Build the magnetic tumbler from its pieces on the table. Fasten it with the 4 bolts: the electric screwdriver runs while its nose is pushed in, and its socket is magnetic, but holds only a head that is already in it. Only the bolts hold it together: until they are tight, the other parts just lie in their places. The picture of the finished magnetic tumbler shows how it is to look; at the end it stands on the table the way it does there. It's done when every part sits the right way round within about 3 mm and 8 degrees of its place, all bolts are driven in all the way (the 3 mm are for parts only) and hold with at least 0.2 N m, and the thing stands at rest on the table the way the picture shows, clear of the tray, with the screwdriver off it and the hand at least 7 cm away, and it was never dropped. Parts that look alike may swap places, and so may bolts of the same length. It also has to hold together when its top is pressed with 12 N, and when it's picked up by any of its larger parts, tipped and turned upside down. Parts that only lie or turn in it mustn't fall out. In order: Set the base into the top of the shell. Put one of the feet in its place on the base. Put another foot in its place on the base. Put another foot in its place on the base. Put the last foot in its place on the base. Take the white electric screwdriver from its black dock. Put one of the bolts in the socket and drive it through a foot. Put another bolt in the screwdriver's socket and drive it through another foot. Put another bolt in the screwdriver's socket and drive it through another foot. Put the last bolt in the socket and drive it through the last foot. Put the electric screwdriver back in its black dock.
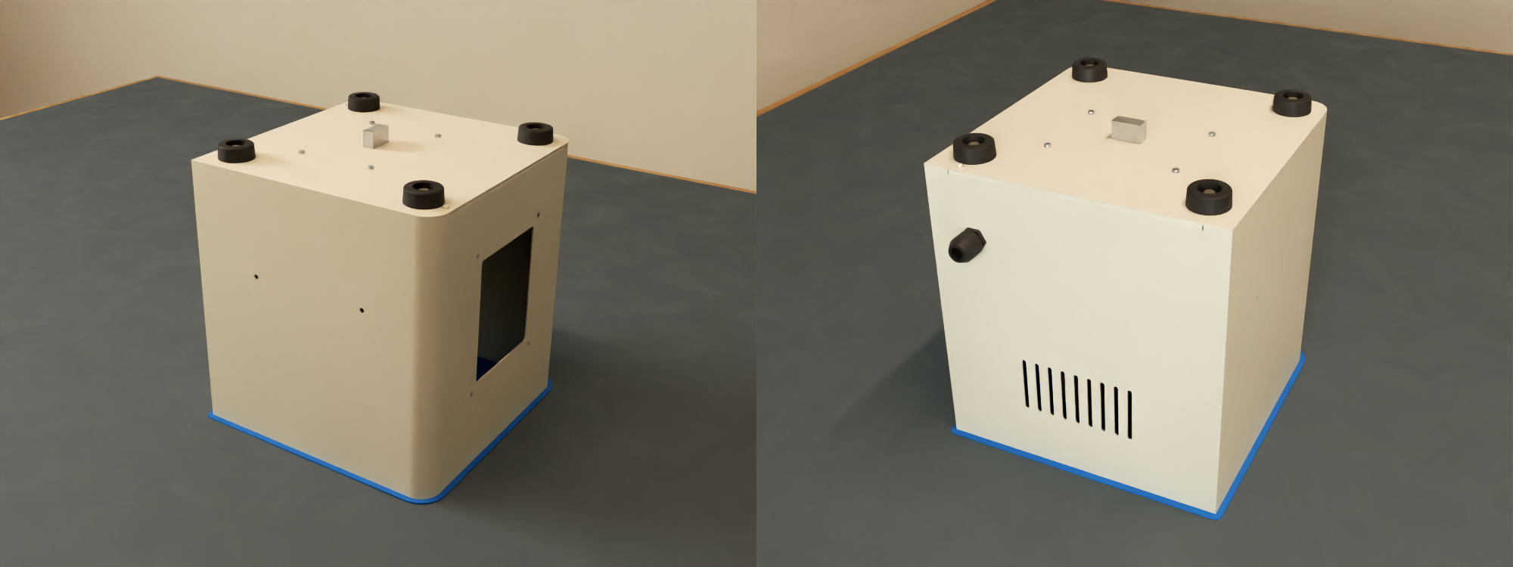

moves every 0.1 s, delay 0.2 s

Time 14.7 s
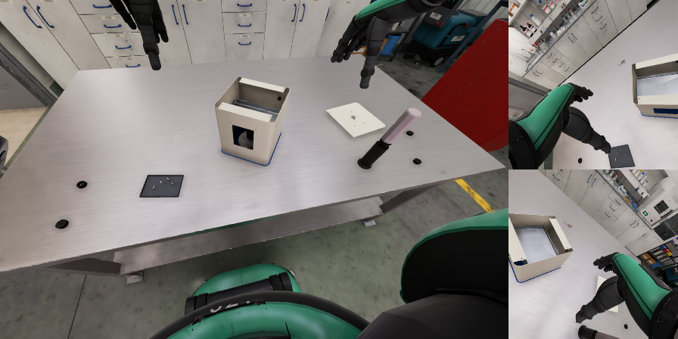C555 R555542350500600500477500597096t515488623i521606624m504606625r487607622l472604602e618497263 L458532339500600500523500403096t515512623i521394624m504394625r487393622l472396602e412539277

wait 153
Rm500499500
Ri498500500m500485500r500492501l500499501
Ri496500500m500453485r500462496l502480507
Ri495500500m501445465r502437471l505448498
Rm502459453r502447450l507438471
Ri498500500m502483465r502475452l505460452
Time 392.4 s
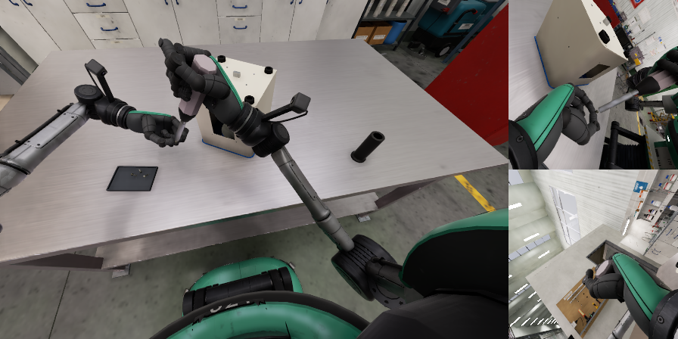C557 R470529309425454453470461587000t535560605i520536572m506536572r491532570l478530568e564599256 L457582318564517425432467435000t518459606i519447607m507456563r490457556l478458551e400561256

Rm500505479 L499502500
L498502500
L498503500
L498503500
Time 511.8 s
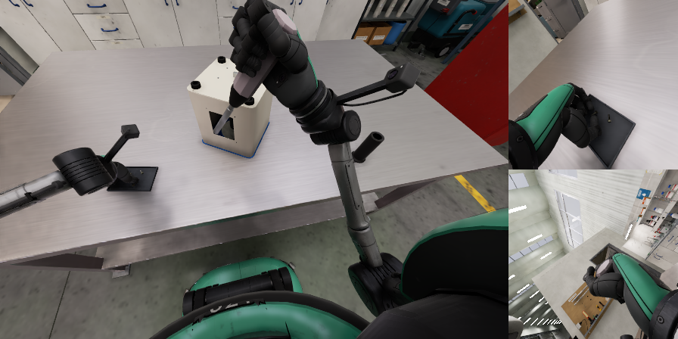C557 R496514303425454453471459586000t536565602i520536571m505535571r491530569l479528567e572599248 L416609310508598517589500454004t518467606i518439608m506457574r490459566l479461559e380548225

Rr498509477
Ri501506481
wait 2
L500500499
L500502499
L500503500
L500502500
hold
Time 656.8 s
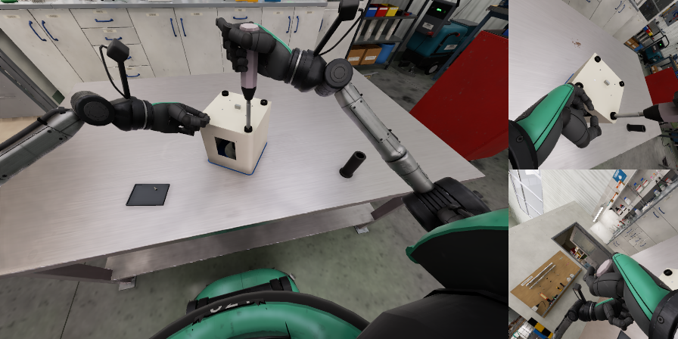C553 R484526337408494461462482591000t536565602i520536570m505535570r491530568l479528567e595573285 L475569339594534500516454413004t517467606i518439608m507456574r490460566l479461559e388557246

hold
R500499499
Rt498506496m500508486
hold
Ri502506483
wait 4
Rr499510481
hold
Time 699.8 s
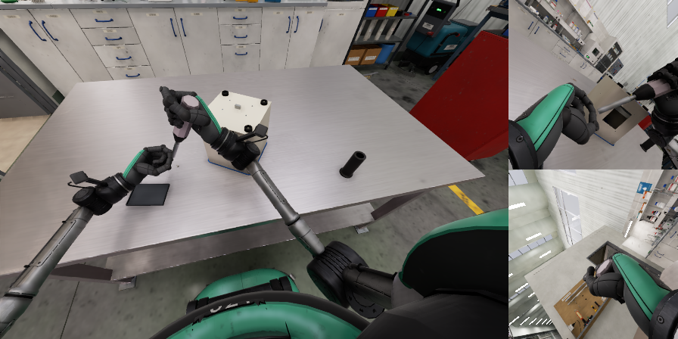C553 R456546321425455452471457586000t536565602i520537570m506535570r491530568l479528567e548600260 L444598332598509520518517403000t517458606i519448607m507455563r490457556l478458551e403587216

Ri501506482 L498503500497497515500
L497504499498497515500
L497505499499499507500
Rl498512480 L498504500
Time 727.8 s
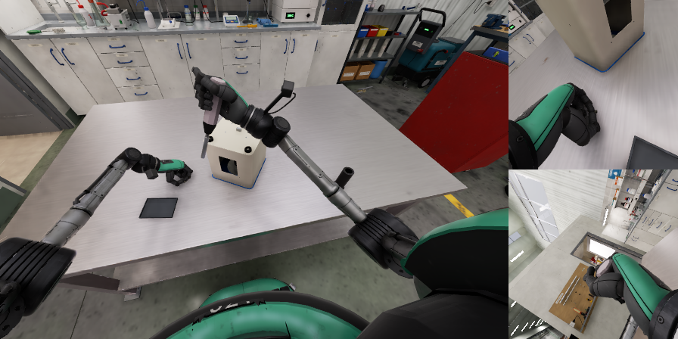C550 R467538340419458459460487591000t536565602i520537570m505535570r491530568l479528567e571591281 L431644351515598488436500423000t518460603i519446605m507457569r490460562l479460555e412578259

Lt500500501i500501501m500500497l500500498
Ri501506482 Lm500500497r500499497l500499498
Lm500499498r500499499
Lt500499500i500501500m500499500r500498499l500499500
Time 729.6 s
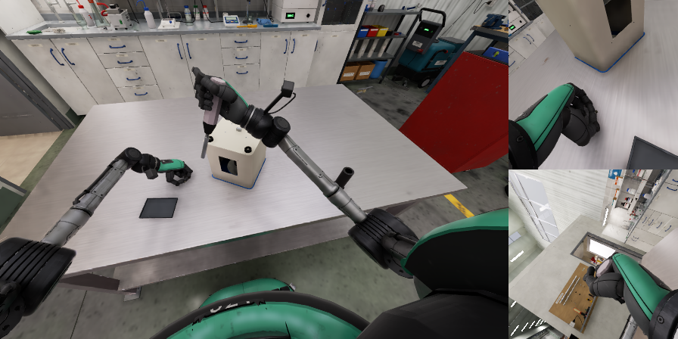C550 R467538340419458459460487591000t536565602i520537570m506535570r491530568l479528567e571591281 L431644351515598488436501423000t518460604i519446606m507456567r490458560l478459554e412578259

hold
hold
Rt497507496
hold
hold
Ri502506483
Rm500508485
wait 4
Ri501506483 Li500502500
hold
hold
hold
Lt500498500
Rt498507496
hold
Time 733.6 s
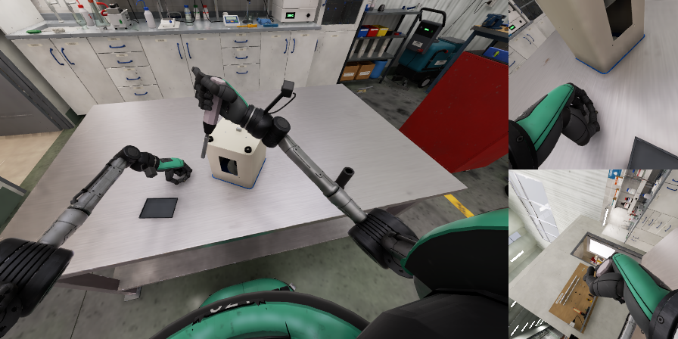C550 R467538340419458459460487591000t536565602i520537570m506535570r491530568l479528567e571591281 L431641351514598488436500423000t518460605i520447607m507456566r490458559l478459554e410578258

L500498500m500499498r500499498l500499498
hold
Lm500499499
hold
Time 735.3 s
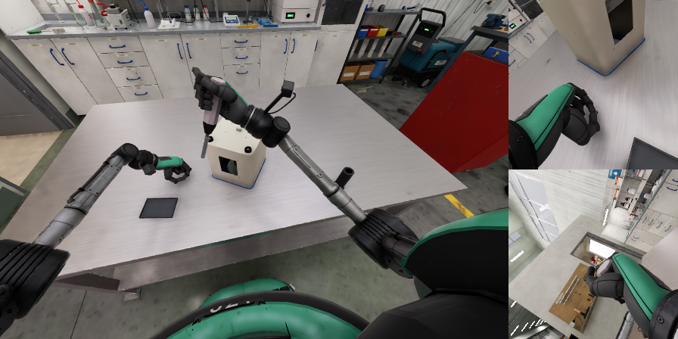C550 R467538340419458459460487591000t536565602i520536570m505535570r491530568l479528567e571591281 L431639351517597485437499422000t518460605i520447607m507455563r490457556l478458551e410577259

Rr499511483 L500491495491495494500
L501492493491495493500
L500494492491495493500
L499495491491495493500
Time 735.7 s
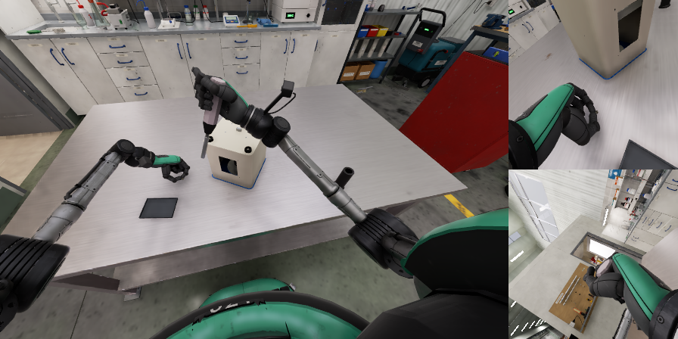C550 R467538340419458459460487591000t536565602i520536570m505535570r491530568l479528567e571591281 L431635349525594476442495418000t518460605i520447607m507455563r490457556l478458551e410576260

L499495492491495493500
L499496492491495493500
L500496492492495493500
L500496491492495492500
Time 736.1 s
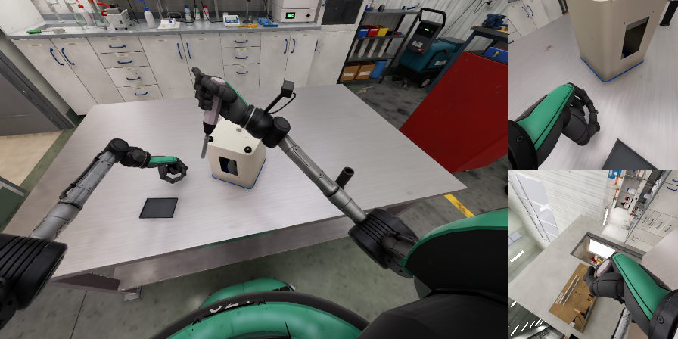C550 R467538340419458459460487591000t536565602i520537570m505535570r491530568l479528567e571591281 L431633345537587467448490415000t518460605i520447607m507455563r490457556l478458551e410575260

L498496490492495492500
L498495490492495492500
L499495489492495492500
Ri502506483 L499495489493495492500
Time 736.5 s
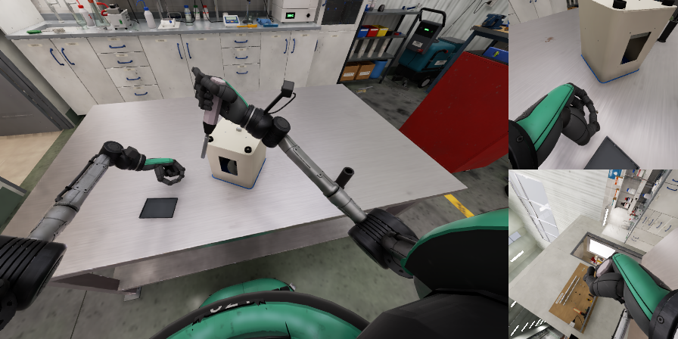C550 R467538340419458459460487591000t536565602i520537570m505535570r491530568l479528567e571591281 L432631340551576460454485413000t518460605i520447607m507455563r490457556l478458551e409576259

R499499499 L499496490493495492500
R497500498 L500496491493495491500
R494502498 L500496490493495491500
R491504497 L499497489493495491500
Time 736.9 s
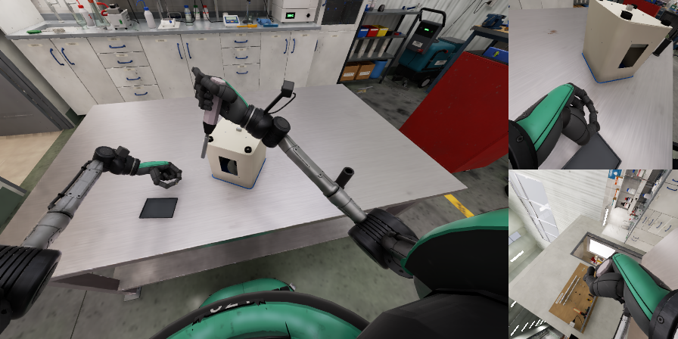C550 R466538340419458459460487591000t536565602i520537570m505535570r491530568l479528567e571591281 L432629336563564457459481411000t518460605i520447607m507455563r490457556l478458551e408577256

R488505496r499510482 L499496490493495491500
R484507496i501506482 L499496489493495491500
R481509496 L499496489494495491500
R477511496 L499496490494495491500
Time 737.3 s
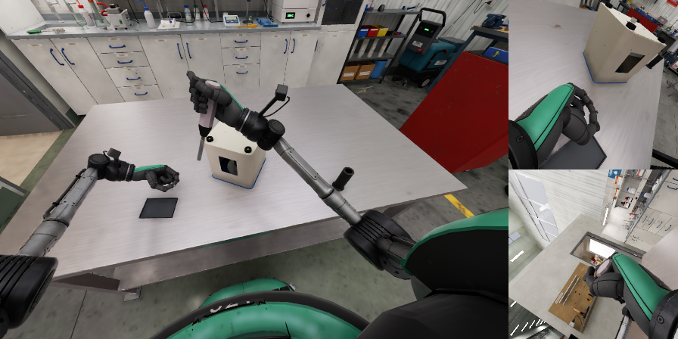C550 R461541338419458459460487591000t536565602i520537570m505535570r491530568l479528567e566593280 L432627332574550456463477410000t518460605i520447607m507455563r490457556l478458551e407579253

R473513495 L499496491494495490500
R471514494 L499496490494495490500
R471515493 L499495490494495490500
R473515493 L498494491494495490500
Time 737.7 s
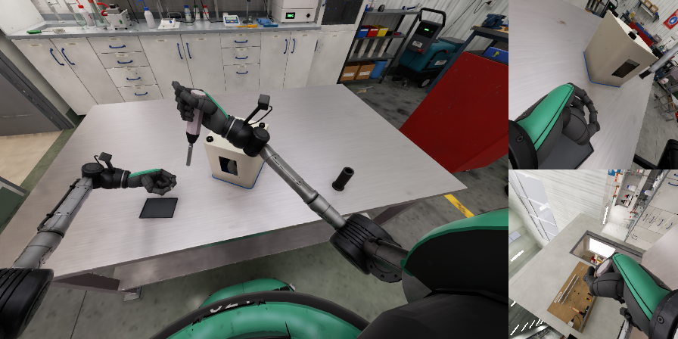C550 R450547336419458459460487591000t536565602i520536570m505535570r491530568l479528567e557595278 L432624327584535459466475409000t518460605i520447607m507455563r490457556l478458551e406582248

R476515493 L498494492495495490500
R480514494e484501495 L498494495495495490500
R483513496 L497493498495495490500
R487511497 L499494503496495490500
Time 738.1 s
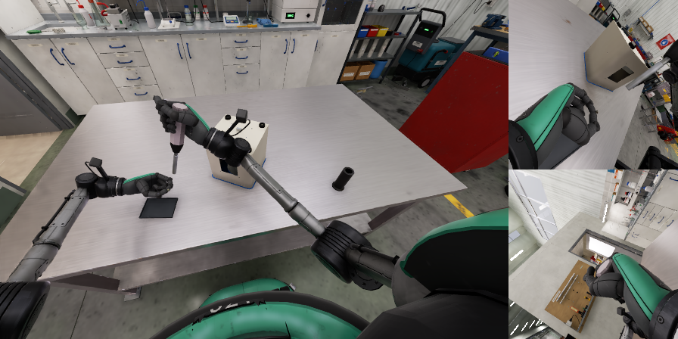C550 R441553334419458459460487591000t536565602i520536570m505535570r491530568l479528567e547596274 L432622325590521463469473409000t518460605i520447607m507455563r490457556l478458551e406584244

R492509497 L501496505496495491500
R496506497 L503498504497496493500
R498502498r498510482 L503499502498497495500
R499500499i500506483 L502500500499499497500
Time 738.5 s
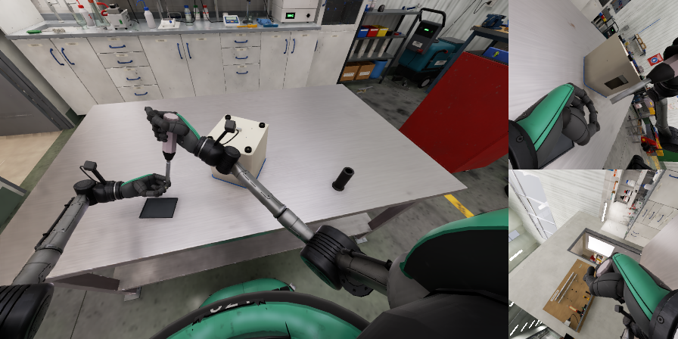C550 R436558332419458459460487591000t536565602i520536570m505535570r491530568l479528567e543597272 L431619326595505469472471409000t518460605i520447607m507455563r490457556l478458551e408585245

R499500500 L501499499
R499500500 L501499500
Rt498506496
hold
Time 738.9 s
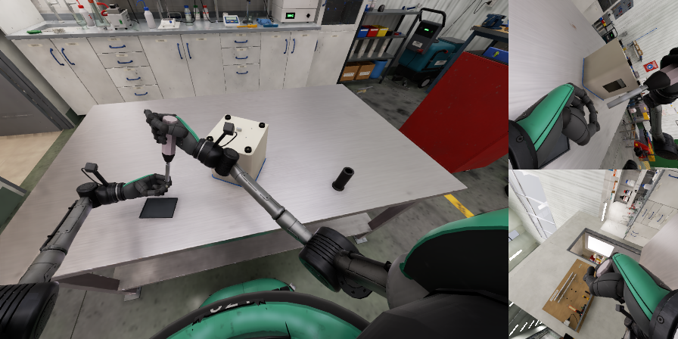C550 R435559333419458459460487591000t536565602i520537570m505535570r491530568l479528567e542596272 L432619327595502470472471409000t518460605i520447607m507455563r490457556l478458551e409585245

hold
hold
Ri501506482m500508485
hold
hold
hold
hold
hold
hold
Rr499511483
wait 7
Rm500508486
hold
hold
hold
hold
hold
hold
Rr499510482
hold
Rt498506497i502506483
hold
hold
hold
hold
Ri501506483
hold
hold
hold
hold
hold
Rr498510482
hold
hold
Rt498506496
Ri500506483m499508486
hold
hold
hold
Rt497506496 Lt501496499
hold
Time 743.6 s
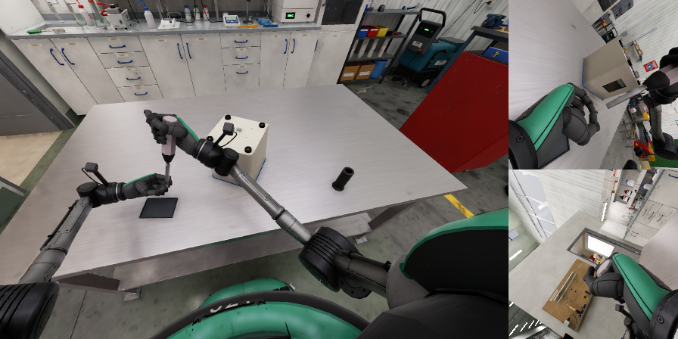C550 R435559333419458459460487591000t536565602i520537570m505535570r491530568l479528567e542596272 L432619327595502470472471409000t518460605i520447607m507455563r490457556l478458551e409585245

hold
Ri501506482
Lt501497498
hold
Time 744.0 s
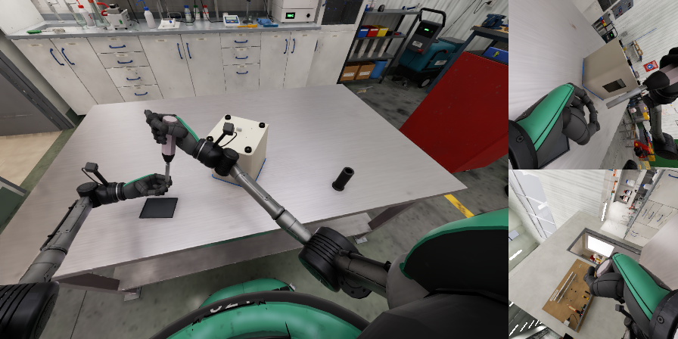C550 R435559333419458459460487591000t536565601i520537570m505535570r491530568l479528567e542596272 L432619327595502470472471409000t518459606i519447607m507455563r490457556l478458551e409585245

Rm500508486
Rr499510483
hold
Rt498506497
hold
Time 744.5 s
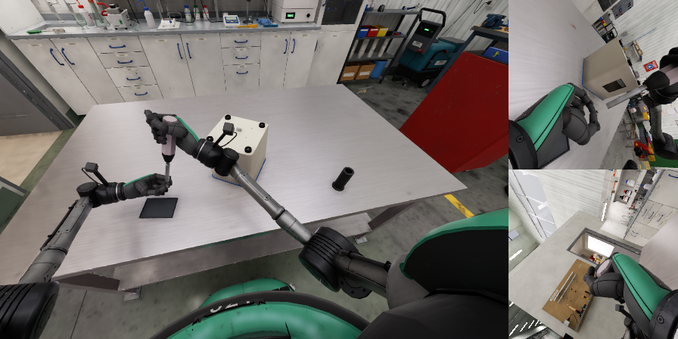C550 R435559333419458459460487591000t536565602i520537570m505535570r491530568l479528567e542596272 L432619327595502470472471409000t519459606i520447607m507455563r490457556l478458551e409585245

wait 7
Ri502506483
hold
L500499499500498500500
L500499499501496501500e495503488
L500498499502493501500
L500498499503490502500
L500498499504489502500
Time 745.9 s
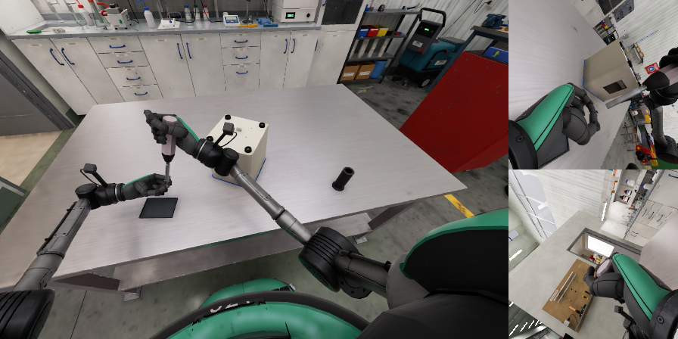C550 R435559332419458459460487591000t536565602i520537570m505535570r491530568l479528567e542596272 L432619327597504476478472407000t519459606i520447607m507455563r490457556l478458551e408587241

Rt498507496i501506483 L500498500504489502500
L500497500504488502500
L500497499504488502500
Rm500508486 L500498499504488502500
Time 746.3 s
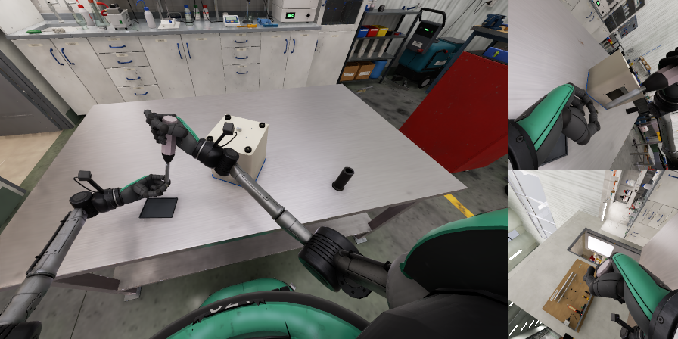C550 R435559332419458459460487591000t536565602i520537570m505535570r491530568l479528567e542596272 L432618327599508492495477403000t519459606i520447607m507455563r490457556l478458551e408590229

L501498499504489502500
L501497499504489502500
L501497499504488502500
Rr499510482 L501497499504488502500
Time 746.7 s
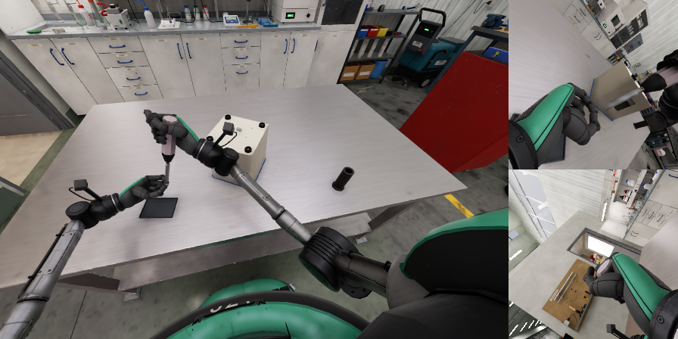C550 R435559333419458459460487591000t536565602i520537570m506535570r491530568l479528567e542596272 L432617328598512512514484402000t519459606i520447607m507455563r490457556l478458551e410593220

Rt498507495 L502497499504489502500
L501497500504489502500
L501498500504488502500
L501498500503490502500
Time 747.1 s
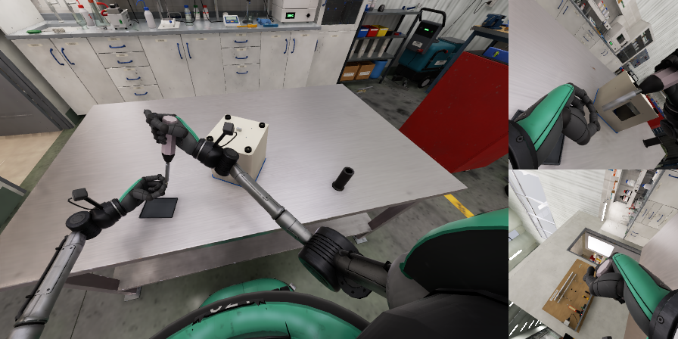C550 R435559333419458459460487591000t536565602i520536570m506535570r491530568l479528567e542596272 L432616328595514527529489405000t519459606i520447607m507455563r490457556l478458551e413595211

L501498499503493501500e505501490
Ri500506482 L500498500502495501500t500497498
hold
hold
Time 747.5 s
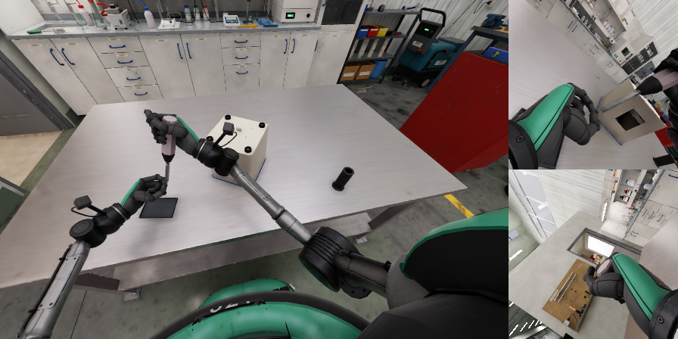C550 R435559333419458459460487591000t536565601i520536570m506535570r491530568l479528567e542596272 L432616329591515539540494409000t519459606i520447607m507455563r490457556l478458551e416596207

hold
hold
hold
hold
hold
hold
Ri501506483
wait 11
L501499499501500498500t500495498i501505497
L502498499502500494500t500494497i501506496
L502498499503500492500
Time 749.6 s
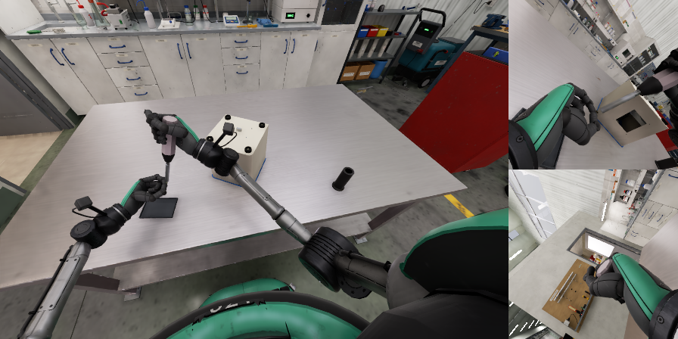C550 R435559333419458459460487591000t536565601i520536570m506535570r491530568l479528567e542596272 L432616329591515540541494409000t519460605i520447607m507455563r490457556l478458551e417596207

Rt497507496r498510483 L501498500504499492500
L501498500504499493500
L501498500503500494500
L500498500502500496500
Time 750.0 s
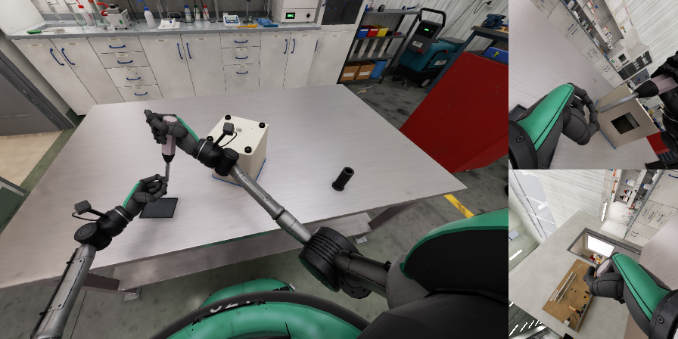C550 R435559333419458459460487591000t536565602i520537570m506535570r491530568l479528567e542596272 L433614329591501541541494409000t519459606i520447607m507455563r490457556l478458551e422599208

L501498500
Ri501506482
hold
hold
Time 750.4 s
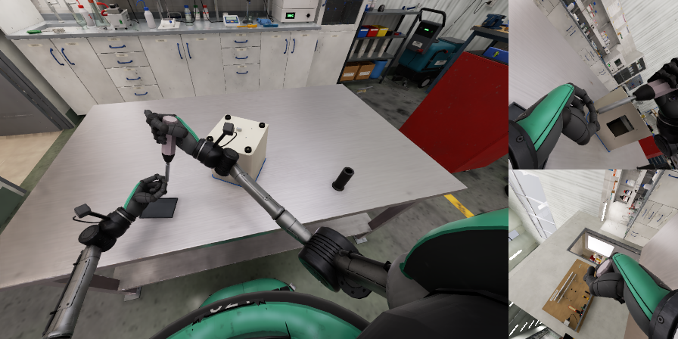C550 R435559333419458459460487591000t536565602i520537570m506535570r491530568l479528567e542596272 L433614329591497541540494409000t518459606i520447607m507455563r490457556l478458551e424599209

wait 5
Rt498507496r499510482 L501499500
hold
L502499500
L502499500
L502499501
L502500501
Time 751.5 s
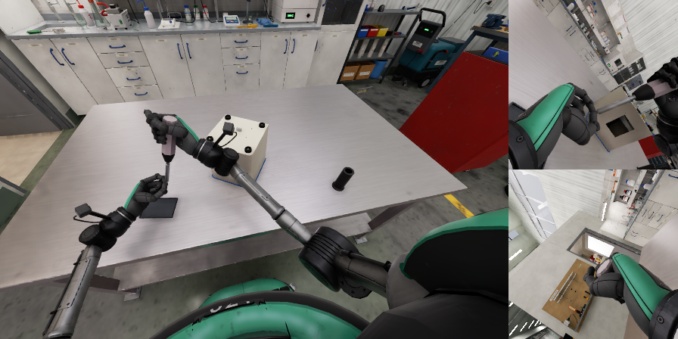C550 R435559333419458459460487591000t536565602i520536570m506535570r491530568l479528567e542596272 L434614329591497541541494409000t518459606i520447607m507455563r490457556l478458551e424599209

hold
L501499500498500504500
L500498499496501508500
L498497498495501510500
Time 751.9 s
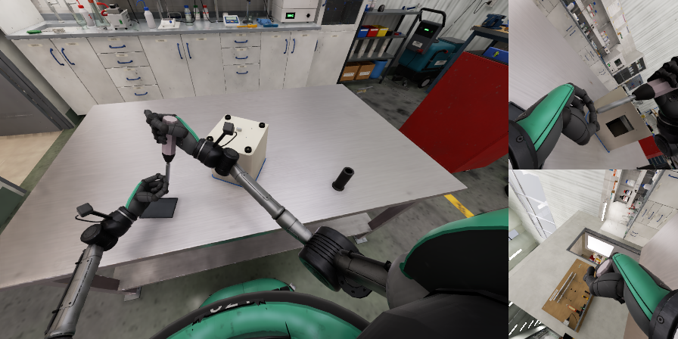C550 R435559333419458459460487591000t536565602i520536570m506535570r491530568l479528567e543596272 L434614330591498541541494409000t518459606i520447607m507455563r490457556l478458551e423599208

L498497498496500511500
L499498499499495508500
L500498499503489505500
L501499499505486503500
